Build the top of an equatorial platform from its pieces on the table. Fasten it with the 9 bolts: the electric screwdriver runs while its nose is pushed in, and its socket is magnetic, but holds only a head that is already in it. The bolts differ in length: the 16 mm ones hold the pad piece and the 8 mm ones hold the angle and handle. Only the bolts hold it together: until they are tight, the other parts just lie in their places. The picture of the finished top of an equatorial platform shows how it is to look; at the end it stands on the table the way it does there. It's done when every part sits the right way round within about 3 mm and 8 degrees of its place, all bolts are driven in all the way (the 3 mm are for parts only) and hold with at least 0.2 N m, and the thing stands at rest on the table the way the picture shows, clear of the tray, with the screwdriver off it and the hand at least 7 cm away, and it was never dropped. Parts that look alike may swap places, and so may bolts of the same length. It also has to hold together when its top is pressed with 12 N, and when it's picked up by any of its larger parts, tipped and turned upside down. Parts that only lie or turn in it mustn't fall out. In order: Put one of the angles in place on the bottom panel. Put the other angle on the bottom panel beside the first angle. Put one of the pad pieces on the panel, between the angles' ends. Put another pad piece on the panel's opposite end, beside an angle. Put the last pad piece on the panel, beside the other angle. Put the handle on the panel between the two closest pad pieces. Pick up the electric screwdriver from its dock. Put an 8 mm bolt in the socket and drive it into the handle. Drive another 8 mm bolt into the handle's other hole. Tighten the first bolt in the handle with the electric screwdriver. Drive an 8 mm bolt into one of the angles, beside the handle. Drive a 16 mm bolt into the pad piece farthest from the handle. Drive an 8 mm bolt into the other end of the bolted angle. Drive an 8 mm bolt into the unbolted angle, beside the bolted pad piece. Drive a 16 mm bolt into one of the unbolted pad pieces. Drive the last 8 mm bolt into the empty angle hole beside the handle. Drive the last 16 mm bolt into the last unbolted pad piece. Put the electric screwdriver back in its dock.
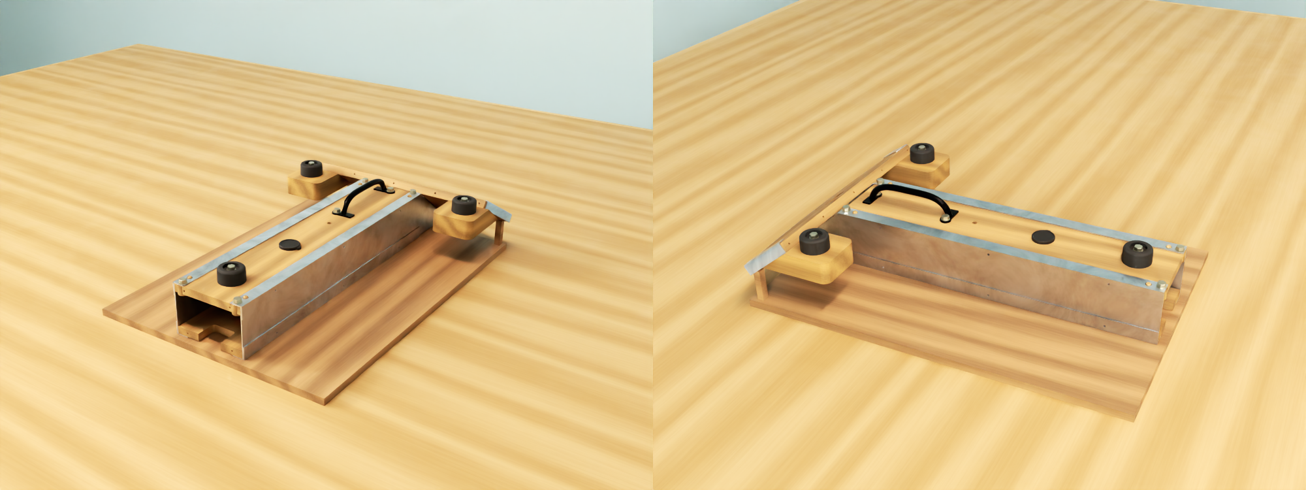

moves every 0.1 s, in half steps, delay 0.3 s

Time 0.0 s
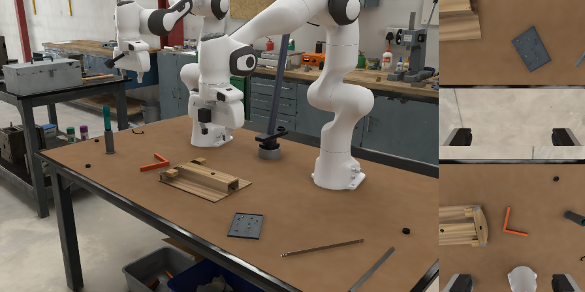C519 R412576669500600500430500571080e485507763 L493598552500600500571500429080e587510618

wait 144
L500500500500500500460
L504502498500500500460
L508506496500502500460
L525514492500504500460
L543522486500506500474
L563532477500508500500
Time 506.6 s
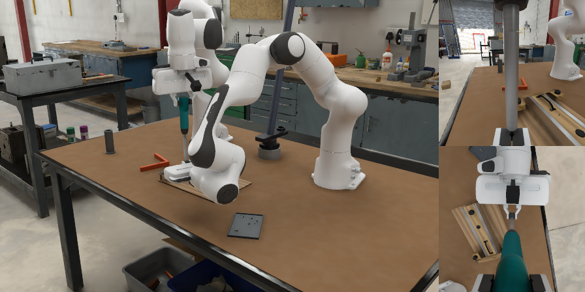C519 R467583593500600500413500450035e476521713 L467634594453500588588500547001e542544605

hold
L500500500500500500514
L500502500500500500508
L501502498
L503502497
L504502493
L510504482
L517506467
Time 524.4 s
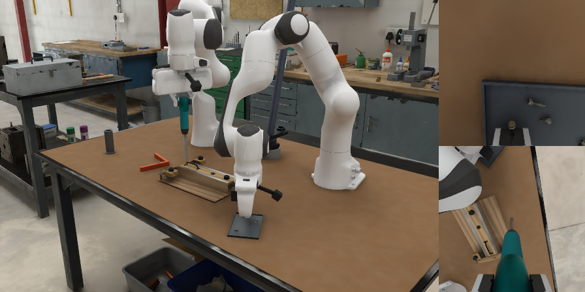C519 R467583593500600500413500450035e476521713 L517666559500600500485500401002e552527624

R505500504 L494422501506494499500
R511500506 L492430504510484501500
R526504516 L482448509517470501500
R542508527 L470468517526456503500
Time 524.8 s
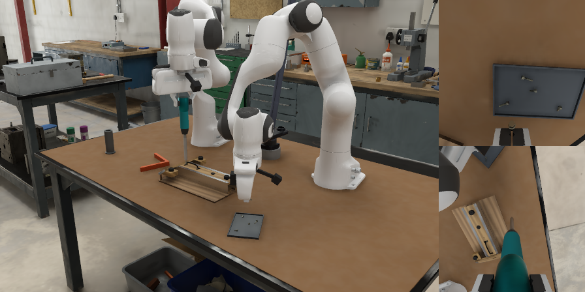C519 R467583593500600500413500451035e476521713 L516650559499600501486501401002e564518627

R560516540 L461484519533442507500
R570516548 L456492518537432512500e481510492
R576518553 L452496520538430511500
R582518555 L451498522540432508500
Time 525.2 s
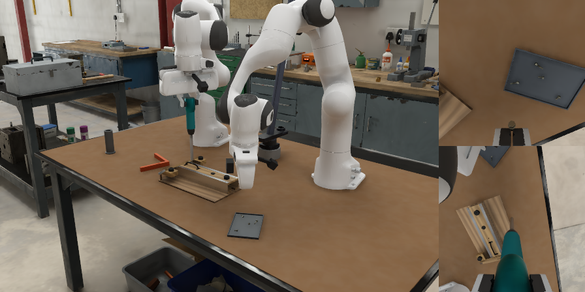C519 R476586599500600500413500450035e478517718 L511642562494598517517518403002e569515625

R580522554 L452498523544436500500
R576524550 L454496521548440493500
R559528539 L454496521551444488500
R542532527 L454496521556446486500
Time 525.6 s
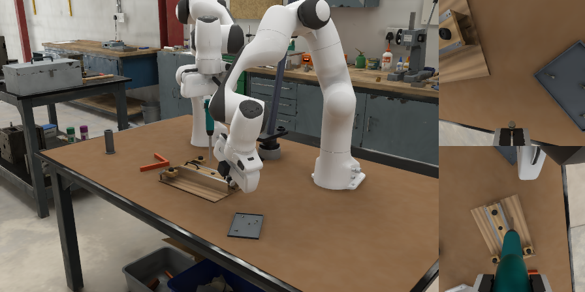C519 R493590610500600499413500451035e481513727 L501641567476590538559544432002e564518623

R523534514 L455496520558448486500
R512536505 L453498518558450483500e473528464
R503532500 L455500520560456477500
R500526500 L455498520561462470500
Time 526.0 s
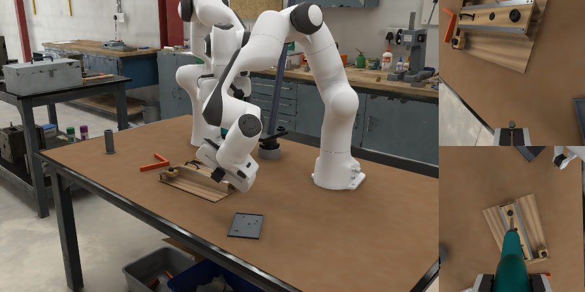C519 R502596616500600500413500451035e483512730 L493641571467576556581553475002e558522621

R500514500 L456496521564466467500e476536454
R500506500 L456494521565468468500
R501500498 L458496522559472473500
L459498528551478480500
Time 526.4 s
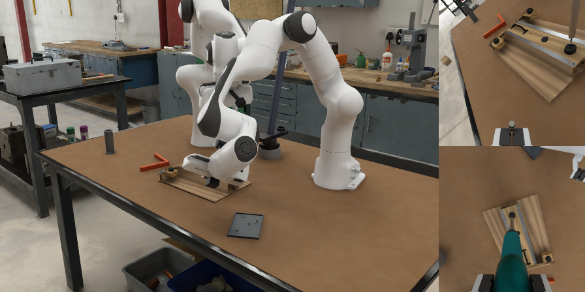C519 R503603616500600500413500450035e483513728 L483640577460553575591531527002e551530611

R500500500 L466498529536484488500
L474500531521490494500e502506486
L483500527510496498500
L489500517
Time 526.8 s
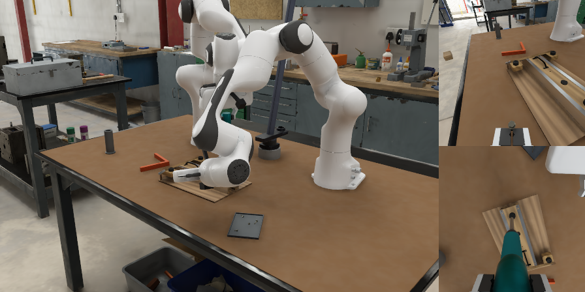C519 R503603616500600500413500450035e483513728 L475638581455533583588504547002e548535606

L495502509
hold
L499500502
hold
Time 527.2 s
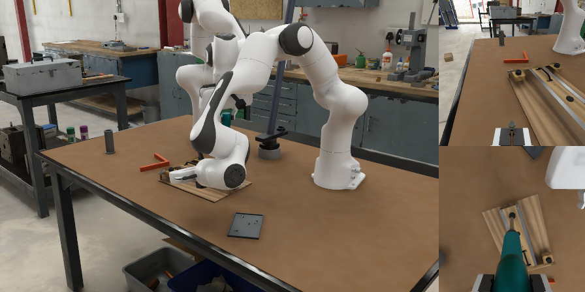C519 R503603616500600500413500450035e483513728 L472638586453528584587499549002e548536605

hold
hold
hold
hold
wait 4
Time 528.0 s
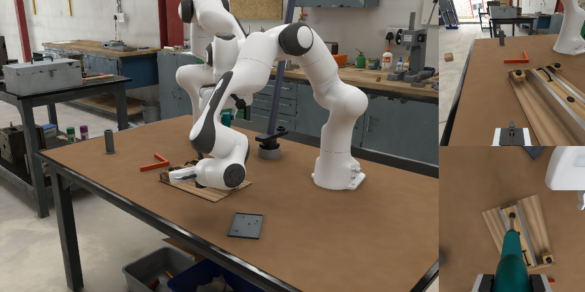C519 R503603616500600500413500450035e483513728 L472638586453528583587499549002e548536605

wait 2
R500498497
R499500494
hold
R500502500
R500500500
hold
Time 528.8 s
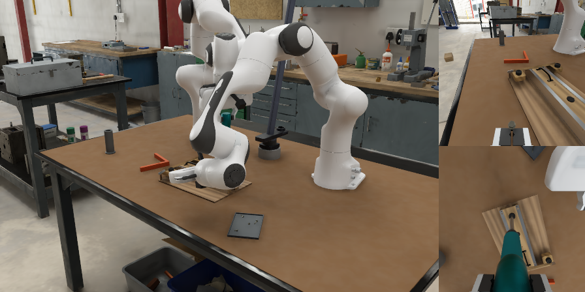C519 R503603615500600500413500450035e483513727 L472638586453528583587499549002e548536605

hold
hold
hold
hold
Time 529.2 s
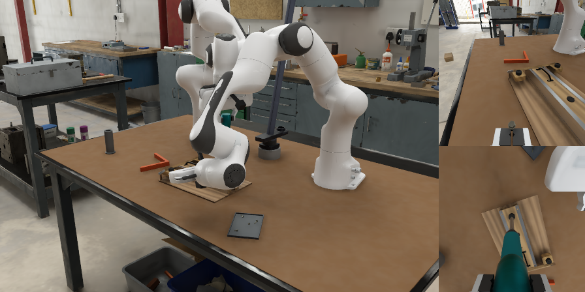C519 R503604615500600500413500450035e483513727 L472638586453528583587499549002e548536605

hold
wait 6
R502500501
R502502501
R500504500
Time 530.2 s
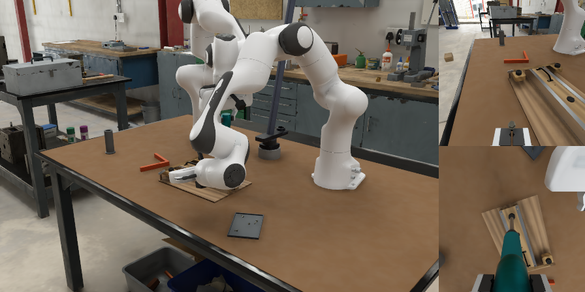C519 R503604615500600500413500450035e483513727 L472638586453528583587499549002e548536605

R499504502
R499504502
hold
hold
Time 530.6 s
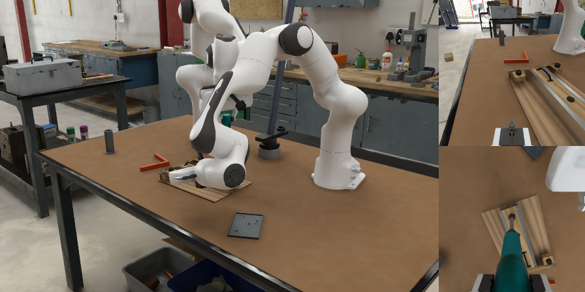C519 R503605616500600500413500450035e483513727 L472638586453528583587499549002e548536605

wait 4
R500500500
R503502500
R503504500
R503504500
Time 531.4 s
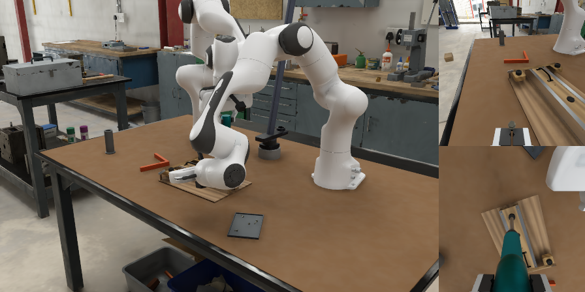C519 R503605616500600500413500450035e483513727 L472638586453528583587499549002e548536605

R502504501
hold
R500502500
hold
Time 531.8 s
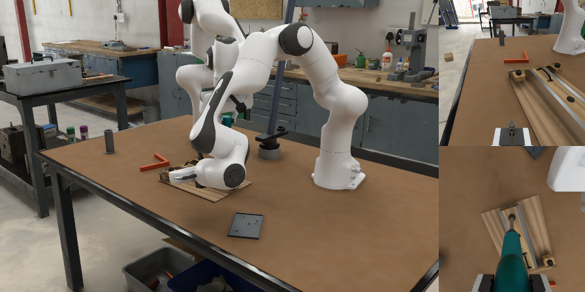C519 R503606616500600500413500451035e483513726 L472638586453528583587499549002e548536605

hold
hold
hold
hold
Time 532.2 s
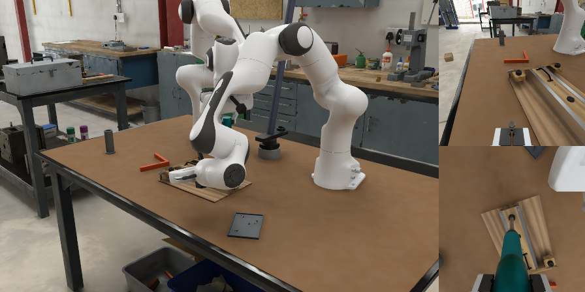C519 R503607616500600500413500450035e483513726 L472638586453528583587499549002e548536605

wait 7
R500502500
R502504501
R500508500
R500512500
hold
hold
hold
R500510503
hold
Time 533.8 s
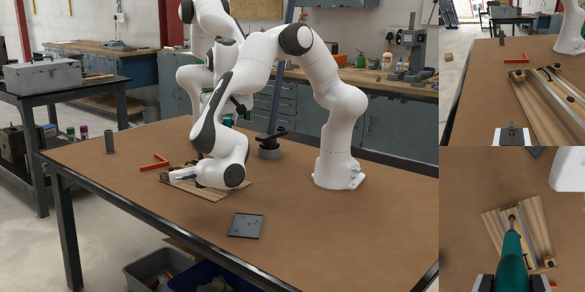C519 R503608616500600500413500450035e483514726 L472638586453528583587499549002e548536605

hold
R500508500
hold
hold
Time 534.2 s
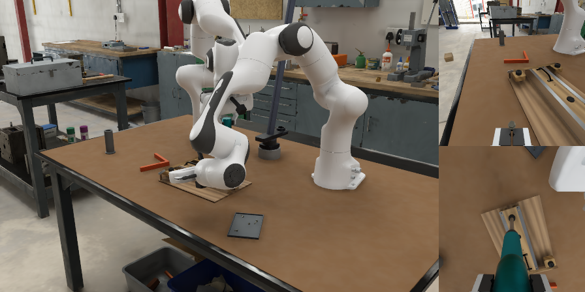C519 R503608616500600500413500450035e483513726 L472638586453528583587499549002e548536605

hold
R500504500
R500500500
R500500500
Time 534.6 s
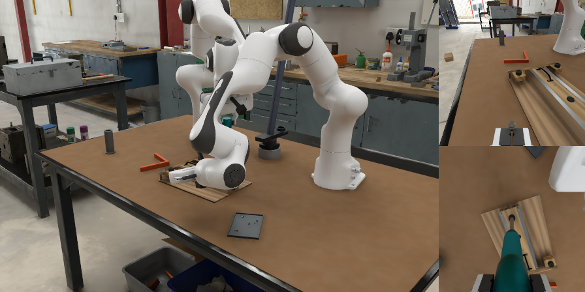C519 R503608616500600500413500450035e483514726 L472638586453528583587499549002e548536605

hold
hold
hold
hold
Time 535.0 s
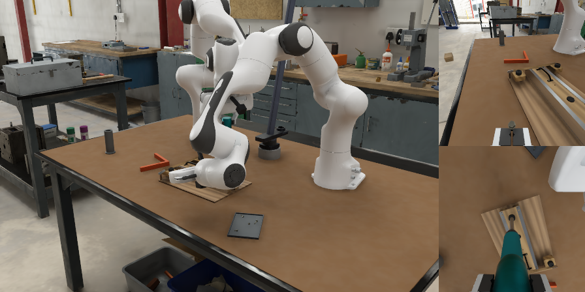C519 R503607616500600500413500450035e483514726 L472638586453528583587499549002e548536605

hold
hold
hold
hold
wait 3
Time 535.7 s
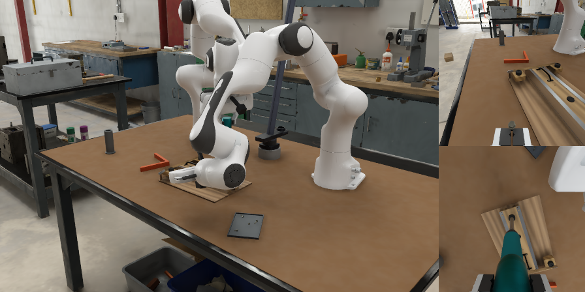C519 R503607616500600500413500450035e483514726 L472638586453528583587499549002e548536605

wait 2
R499504502
R499508502
R500510500
R500510500
hold
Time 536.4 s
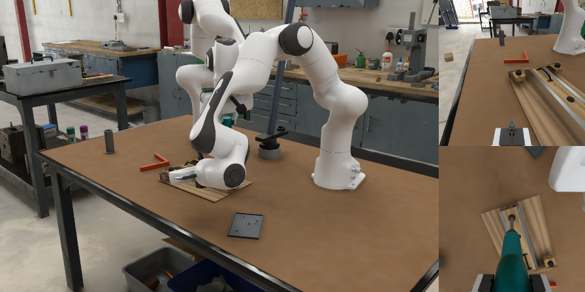C519 R503608616501600500413500450035e483513726 L472638586453528583587499549002e548536605

hold
hold
R500508500
hold
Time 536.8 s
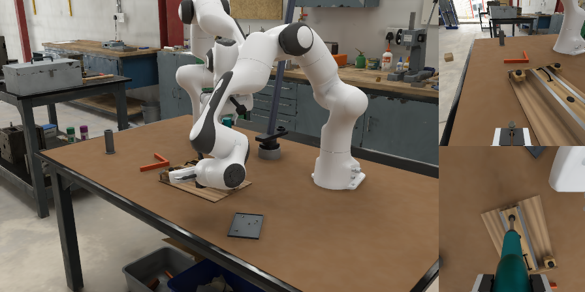C519 R503608616500600500413501450035e483514726 L472638586453528583587499549002e548536605

hold
hold
hold
hold
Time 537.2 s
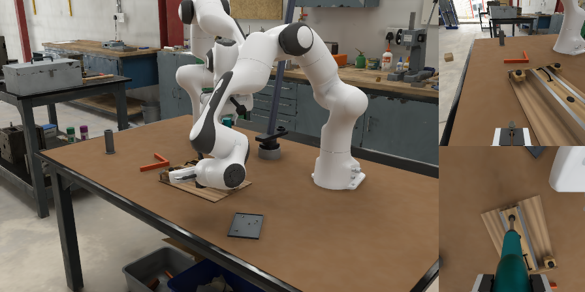C519 R503608616500600500413501450035e483514725 L472638586453528583587499549002e548536605

R500508503
hold
R500508500
R500508500
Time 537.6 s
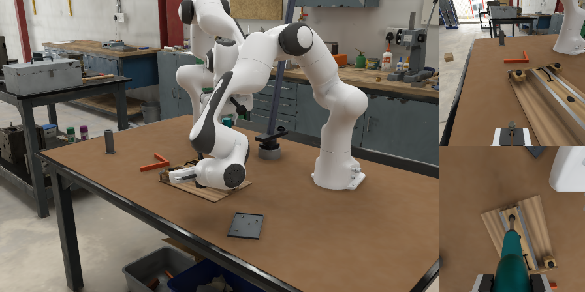C519 R503608616500600500413501450035e483514725 L472638586453528583587499549002e548536605

hold
R500508500
R500510500
hold
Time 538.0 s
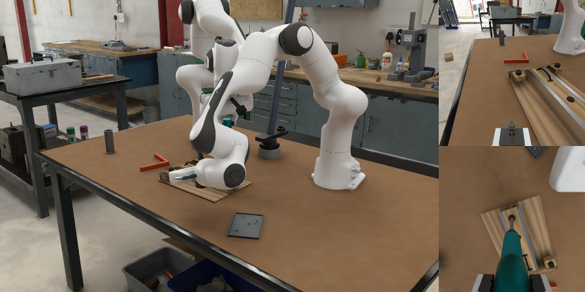C519 R503608616500600500413500450035e483514725 L472638586453528583587499549002e548536605

hold
hold
hold
hold
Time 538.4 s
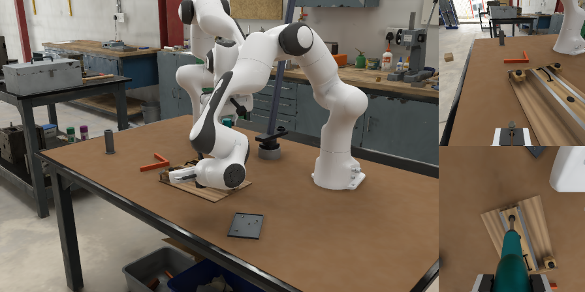C519 R503609616500600500413500450035e483514725 L472638586453528583587499549002e548536605

hold
R500510500
hold
R499508502
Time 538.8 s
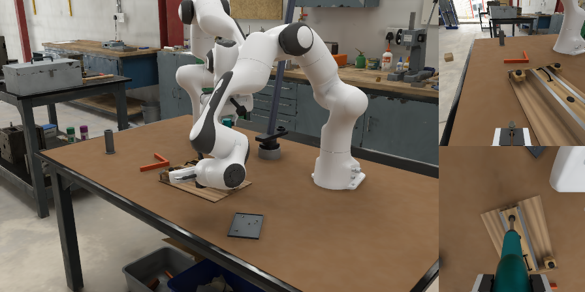C519 R503609616500600500413500450035e483514725 L472638586453528583587499549002e548536605

hold
R499508502
hold
hold
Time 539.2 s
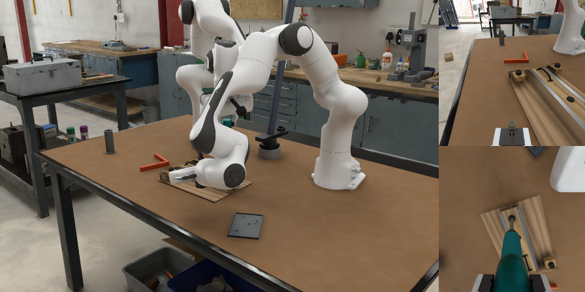C519 R503609616500600500413501450035e483514725 L472638586453528583587499549002e548536605

hold
hold
hold
hold
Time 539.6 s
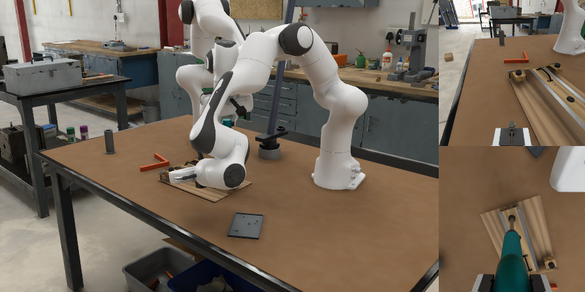C519 R503609616501600500413501450035e483514725 L472638586453528583587499549002e548536605

hold
hold
hold
hold
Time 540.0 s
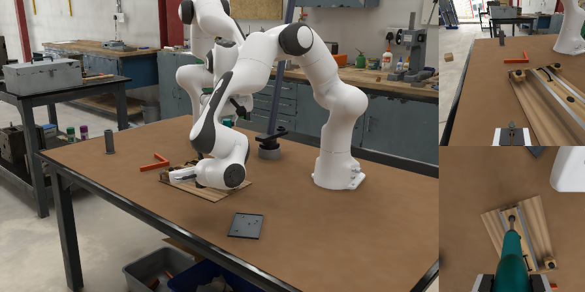C519 R503609616501600500413501450035e483514725 L472638586453528583587499549002e548536605

hold
hold
hold
hold
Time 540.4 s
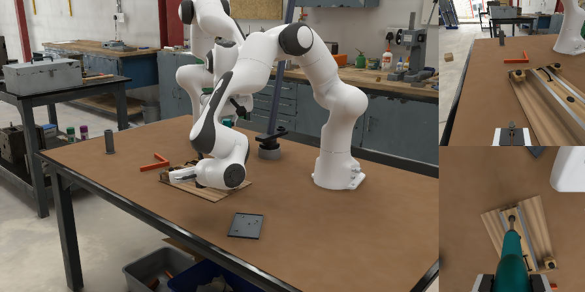C519 R503609616500600500414501450034e483514725 L472638586453528583587499549002e548536605

hold
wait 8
R500506500500498500500
R502502501500494500500
R502500501500492500500
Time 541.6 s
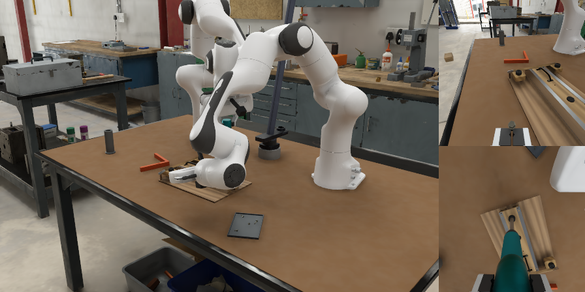C519 R503609616501600500413501450034e483514725 L472638586453528583587499549002e548536605

R499498502500494500500
R493500505497496497500
R487500513492498494500
R481500520488500490500
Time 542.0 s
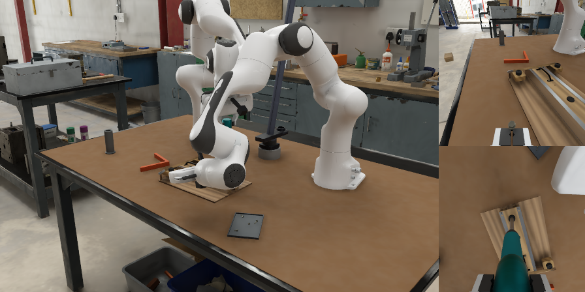C519 R503609616500600500415500447034e483514725 L472638586453528583587499549002e548536605

R477502525486500486500
R474504525484500484500
R475506526486500486500
R475506526487502487500
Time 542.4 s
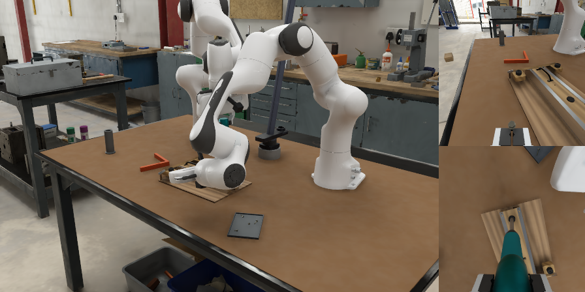C519 R499609619509599491416503446034e482511732 L472638586453528583587499549002e548536605

R478508526489502488500
R481508520492500491500
R486506514497500495500
R491502508501500498500
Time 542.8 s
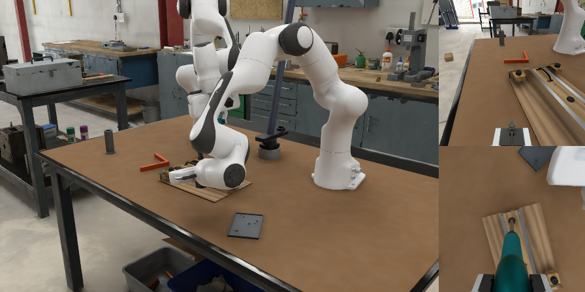C519 R495610624519596480416505445034e481509738 L472638586453528584587499549002e548536605

R495498506
R496492505
R495484503
R494478501
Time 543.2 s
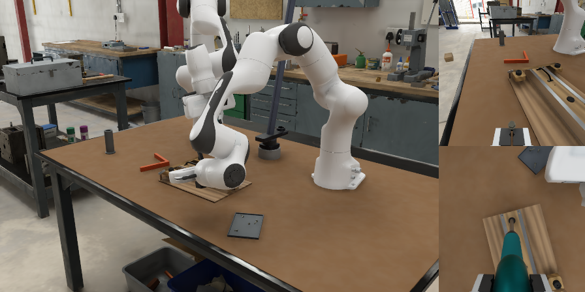C519 R492611626524594476417507445034e480508742 L472638586453528584587499549002e548536605

R497478500
R502470501
R499454502
R497436497
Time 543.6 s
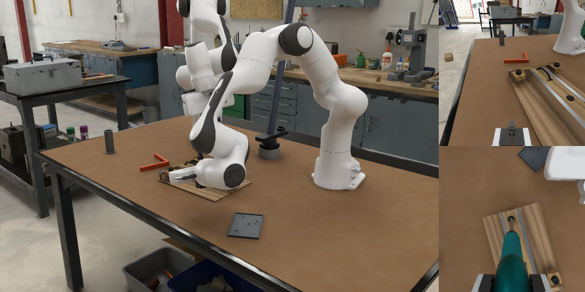C519 R492608627523595478417507445034e480508743 L472638586453528583587499549002e548536605

R495430493
R487432479503502503500
R475440464506502508500
R462458445509502510500
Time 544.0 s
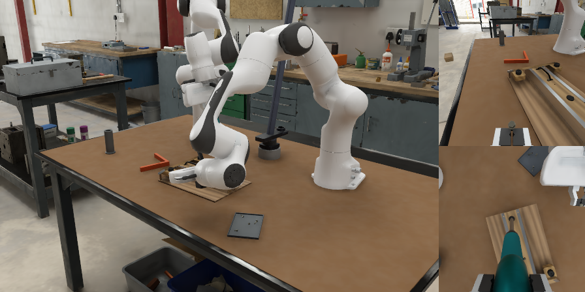C519 R491596627523595478417507445034e480507749 L472638586453528583587499549002e548536605

R452472429513502513500
R442484420517504514500
R438486415516504516500
R440486416514504514500e494538404
